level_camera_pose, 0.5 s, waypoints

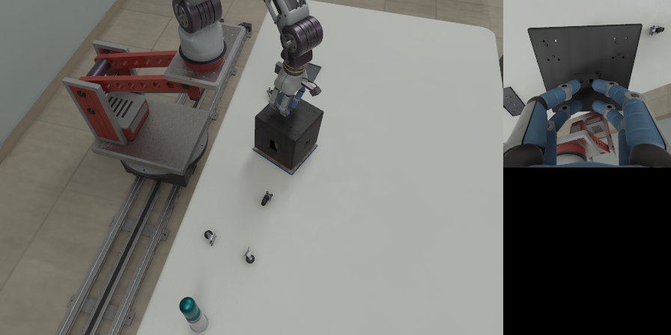R 99 804 738, -7 100 5, -64 -1 -77, 16, tips 18 -17 146, 18 15 145, -18 15 145, -18 -16 146. Base. Camera 1001, 0 84 54, 100 0 0
R525701434493600505436499423016t500500500i500500500m500500500r500500500 B500500500

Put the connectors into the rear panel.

R525703434493600505436499423014t500501501i500500501m500500501r500501501
